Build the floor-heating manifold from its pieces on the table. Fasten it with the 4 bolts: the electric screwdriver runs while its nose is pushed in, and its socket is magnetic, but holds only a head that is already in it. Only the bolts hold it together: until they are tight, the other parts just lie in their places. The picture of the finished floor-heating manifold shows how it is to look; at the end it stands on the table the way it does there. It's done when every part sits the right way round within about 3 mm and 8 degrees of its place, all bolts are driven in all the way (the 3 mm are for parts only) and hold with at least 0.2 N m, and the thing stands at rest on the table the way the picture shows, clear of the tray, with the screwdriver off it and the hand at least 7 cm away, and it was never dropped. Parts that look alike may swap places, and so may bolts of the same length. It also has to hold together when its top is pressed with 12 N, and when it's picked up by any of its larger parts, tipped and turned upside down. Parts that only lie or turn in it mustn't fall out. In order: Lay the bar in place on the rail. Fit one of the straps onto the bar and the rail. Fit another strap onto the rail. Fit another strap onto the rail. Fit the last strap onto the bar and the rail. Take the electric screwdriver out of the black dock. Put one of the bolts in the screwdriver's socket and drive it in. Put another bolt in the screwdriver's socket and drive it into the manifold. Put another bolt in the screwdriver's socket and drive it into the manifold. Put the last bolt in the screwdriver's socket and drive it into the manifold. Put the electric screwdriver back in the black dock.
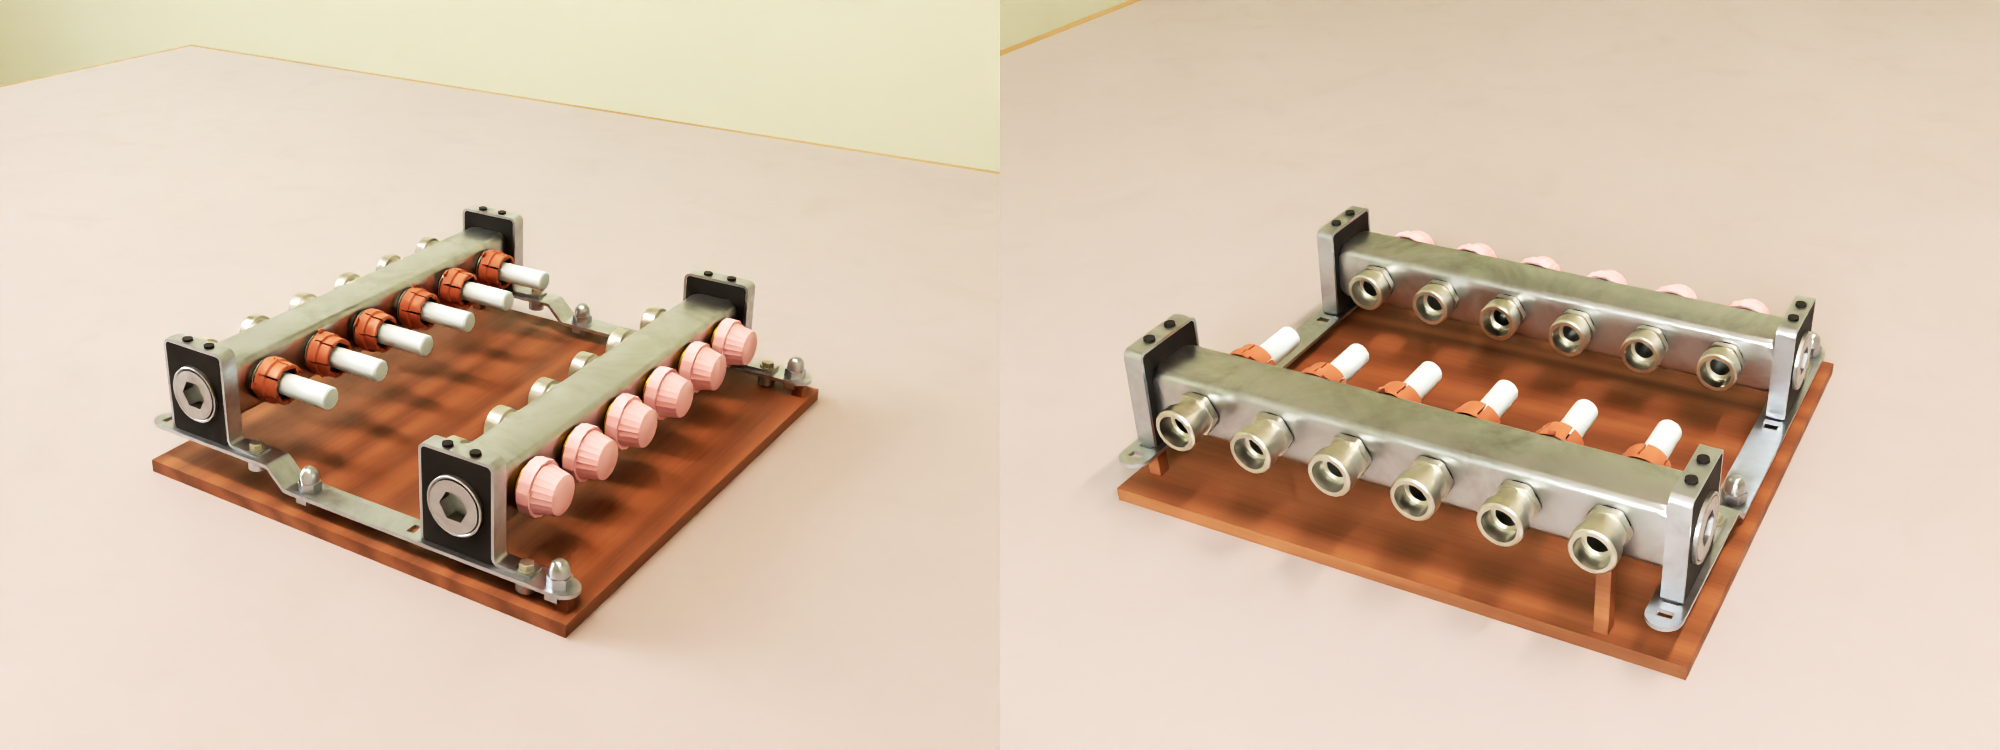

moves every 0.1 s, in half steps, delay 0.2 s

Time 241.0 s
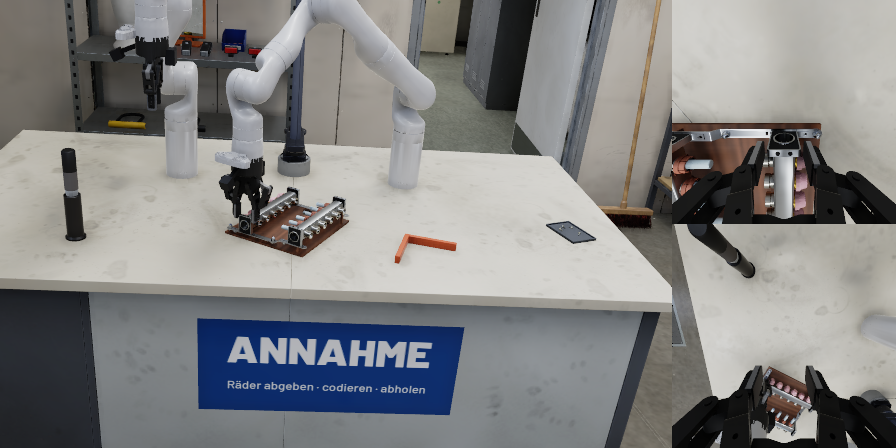C525 R398627670501600500497500600048e398527746 L456688652500600499412500547044e498568706

L500450500
L501448501
L500448500
L499456501
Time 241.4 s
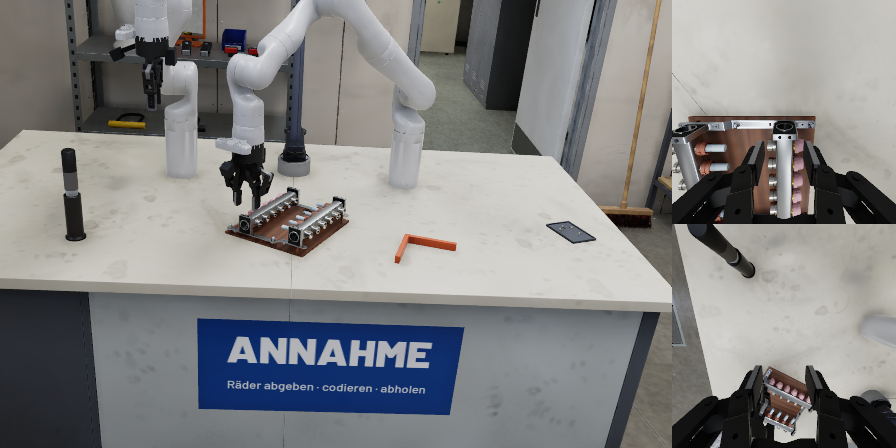C525 R398627670501600500497500600048e398527746 L456678652499600498412500547044e501565707

L499470501
L499482499
L500494500
L500498500
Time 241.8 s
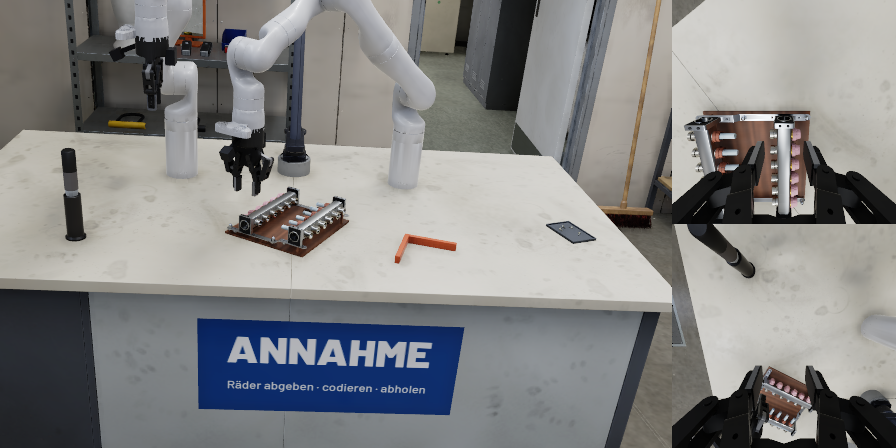C525 R398627670501600500497500600048e398527746 L456670653499600498412500547044e503561709

hold
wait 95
R499500499500500500505 L503500500500500500468
R489504492500498500500 L513502501500502500500
R477506483 L527504504500508500500
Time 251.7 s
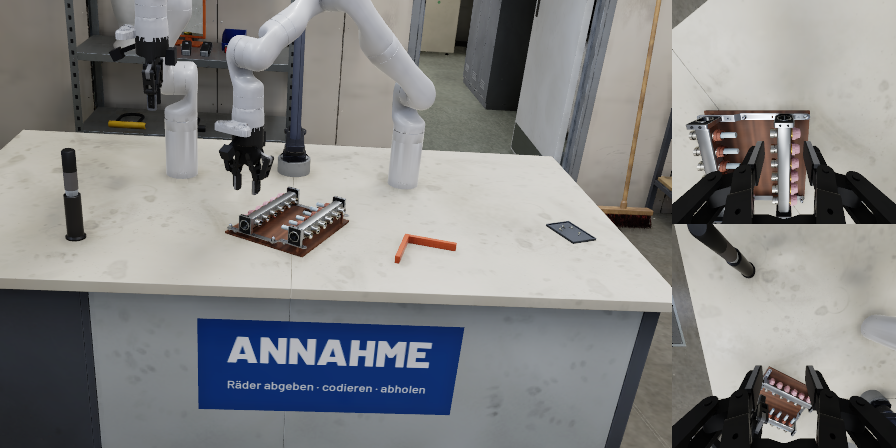C525 R398627670501600500497500600048e398527746 L456669652499600499412500547044e503561709

R457510469500496500497 L554504508501516501500
R439512457500492500500 L578504512501524501500e545460511
R424514449500492500500 L598506514500528500500
R419512446500492500500e508512432 L601508520500530500500
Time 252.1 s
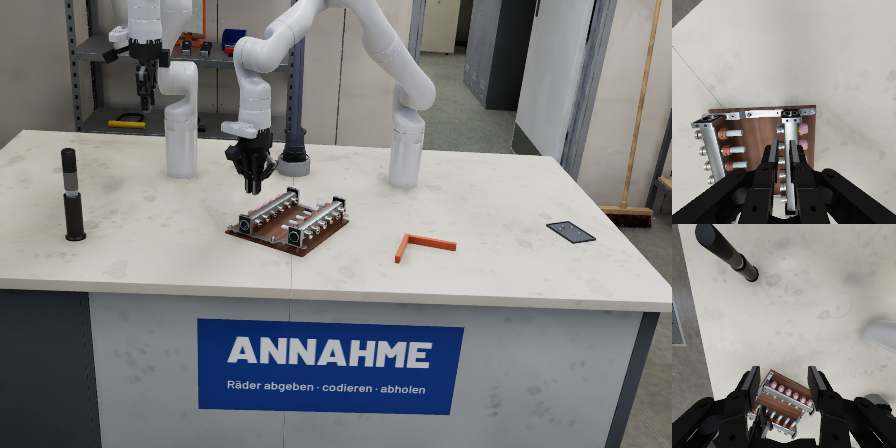C525 R394628666500600500495500600053e398527742 L461670654499600499415500553012e507558709

R420514442500490500500 L603508520501530499500
R420516439499490501500 L605510519501530499500
R419516440499492501500 L603510520501530499500
R419516443499492501500 L606506517501530499500
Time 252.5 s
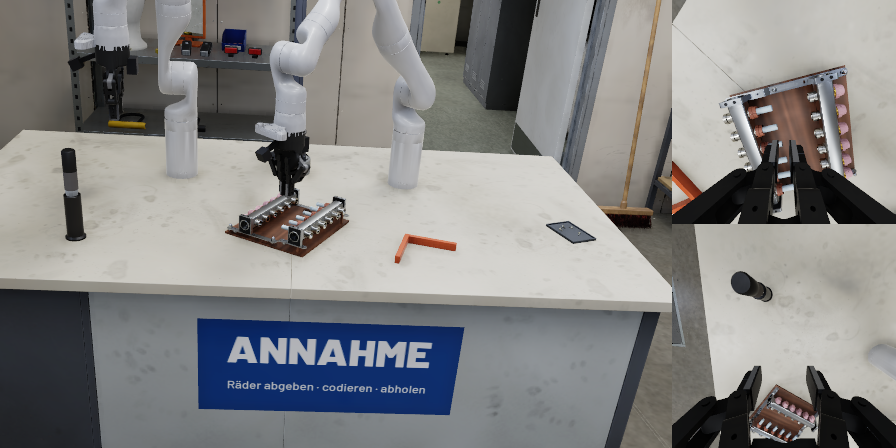C525 R377631655501600501488499599050e399530727 L482672657499600499428500569012e519549712

R427520449499492501500 L603506517501530499500
R440524453497492500500 L606508514501530499500
R460532469 L605508519501530499500
R480536483 L605508519500530500500
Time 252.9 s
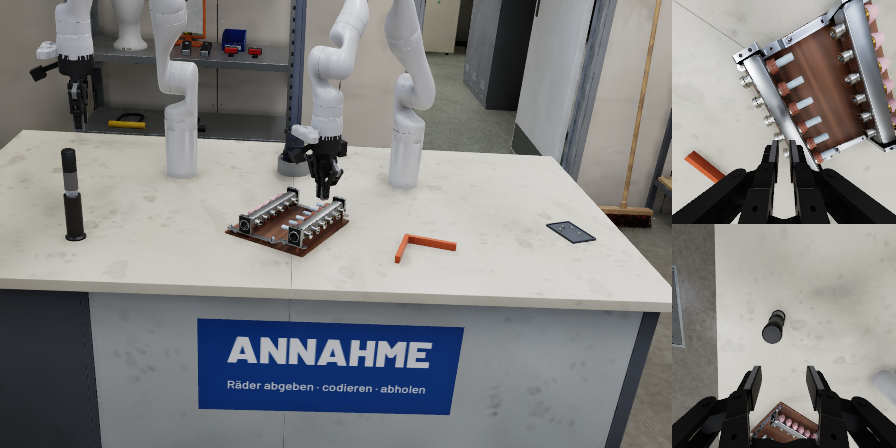C525 R361635643500600501481499598050e395535711 L504674660500600500445500584012e532543712

R494530494 L602506521500530500500
R499520499 L603508520501530499500
R500508500 L601508520500530497500
L601508517500530497500
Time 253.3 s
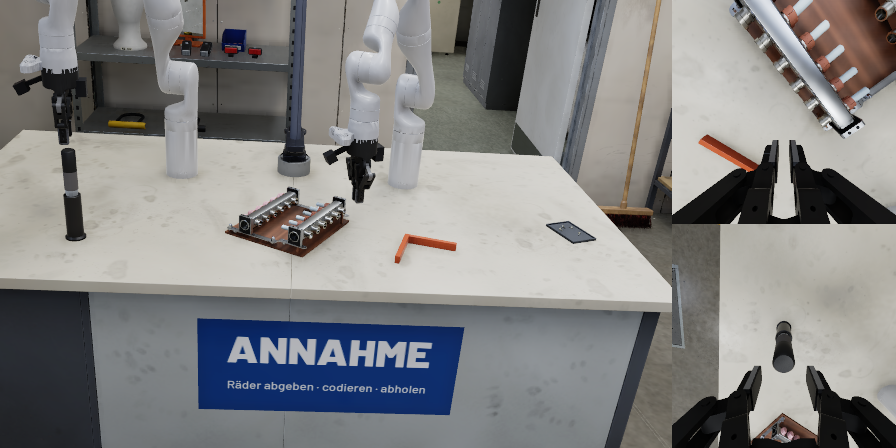C525 R355642639500600500479500598050e392538705 L526676664500600500465500594012e545539714

L602508516501530499500
L603508514501530499500
L601510517501530499500e545496508
L598508517499530499500
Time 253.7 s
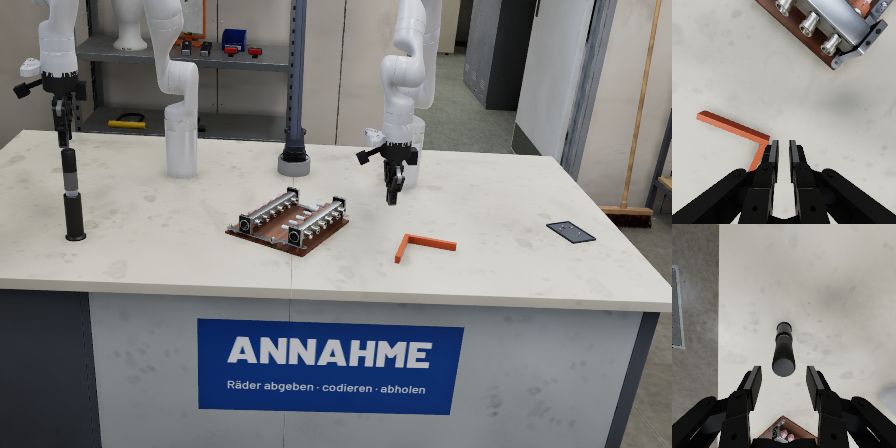C525 R355643639500600500480500598050e392538705 L548677667502600500487500599012e557537715

L596510519499530499500
L596510519500528497500
L596510519501528499500
L596508519501528499500
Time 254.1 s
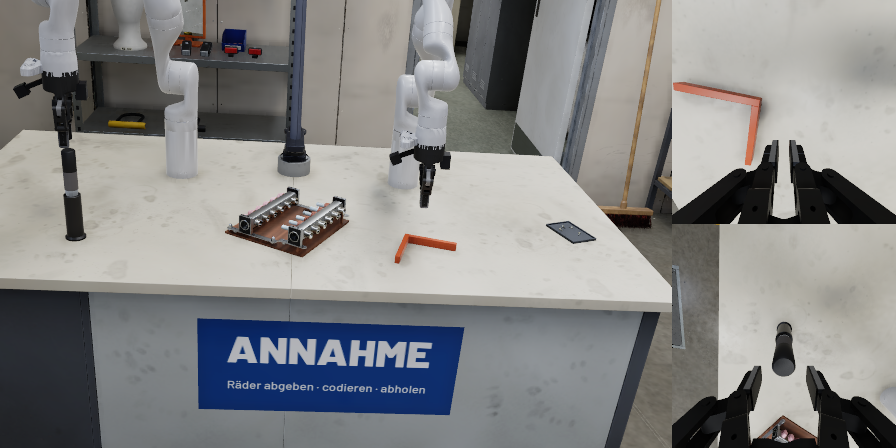C525 R355643639500600499480501598050e392538705 L569679671502600499510500600012e567536717

L596508519499528499500
L596510516499528499500
L596510516500528497500
L596508516500528497500
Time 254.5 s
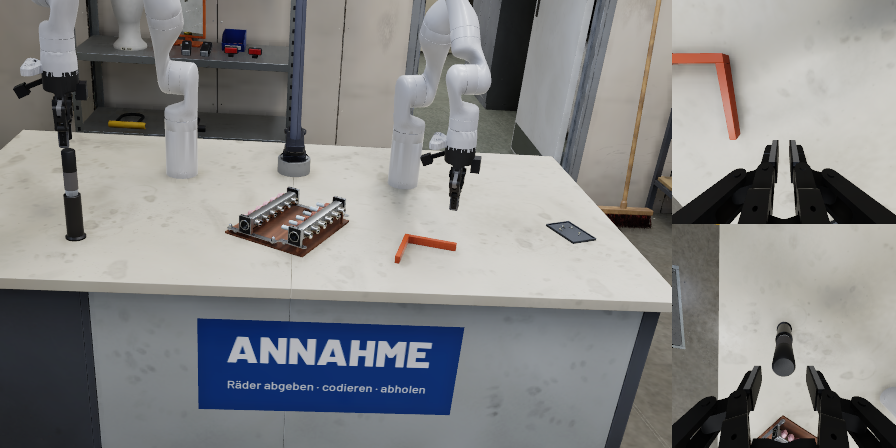C525 R355643639500600499480501598050e392538705 L589681675503600499530500595012e579536719

L596506519500528497500
L599506519500528500500
L602504516499530499500
L605506519499530499500
